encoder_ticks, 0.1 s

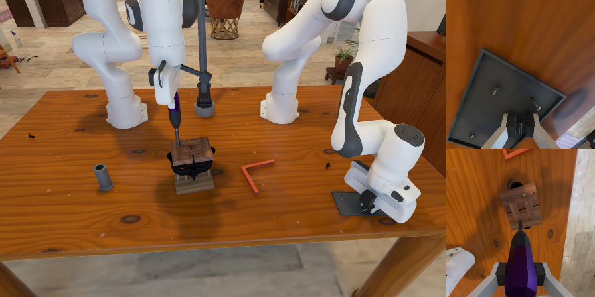R joints 0 -12 33 132 8 57 -55, 459 -85 317, 1 0 -100, 99 -10 0, 32. L joints -23 38 8 117 -11 26 -70, 627 504 16, 0 0 -100, 89 45 0, 11. Camera 1118 3 669, -78 6 -63, 7 100 1
2054,1911,2421,3554,2137,2702,1417,32,1790,2480,2136,3375,1920,2344,1252,11

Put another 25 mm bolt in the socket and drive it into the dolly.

2054,1912,2421,3559,2137,2694,1416,23,1790,2480,2136,3375,1920,2344,1252,11
